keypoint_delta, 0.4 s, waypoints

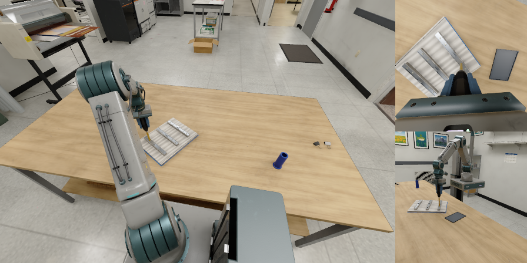R -295 622 632, 0 100 -2, -97 0 -26, 29. Base. Head -80 47. Camera 784, 0 73 69, 100 0 0

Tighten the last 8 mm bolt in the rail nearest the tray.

R500506500491499497509499503 B500500500
